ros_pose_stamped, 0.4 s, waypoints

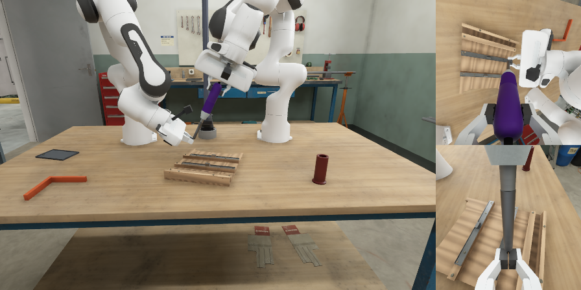R 448 -62 891, 0 83 -56, 100 0 0, 1. L 447 35 1073, 0 -43 -90, 0 -90 43, 33. Camera 1343 5 1186, -94 4 -33, 4 100 0
right_pose: {position: {x: 0.4477, y: -0.0619, z: 0.8910}, orientation: {x: -0.624, y: -0.626, z: -0.331, w: 0.331}}
right_gripper: {position: 0.0014}
left_pose: {position: {x: 0.4471, y: 0.0351, z: 1.0727}, orientation: {x: 0.976, y: -0.001, z: 0.000, w: 0.219}}
left_gripper: {position: 0.0332}

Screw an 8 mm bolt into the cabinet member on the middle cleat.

right_pose: {position: {x: 0.4477, y: -0.0619, z: 0.8894}, orientation: {x: -0.623, y: -0.625, z: -0.332, w: 0.332}}
right_gripper: {position: 0.0033}
left_pose: {position: {x: 0.4465, y: 0.0343, z: 1.0709}, orientation: {x: 0.976, y: -0.001, z: 0.001, w: 0.219}}
left_gripper: {position: 0.0001}
